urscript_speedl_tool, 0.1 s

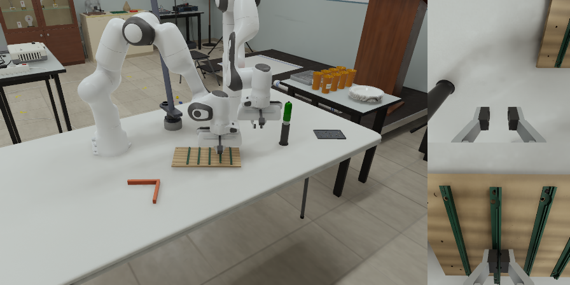R 29 746 1238, 1 100 0, -100 1 0, 4. L 211 660 1328, 0 100 -1, -100 0 0, 22. Camera 786, 0 49 87, 100 0 0

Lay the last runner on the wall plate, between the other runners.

speedl(in_tool([-0.001, 0.001, 0.028, -0.06, 0.07, 0.09]), a=5) # right
rq_move(243) # right
speedl(in_tool([0.000, 0.000, 0.000, 0.00, 0.00, 0.00]), a=5) # left
rq_move(186) # left
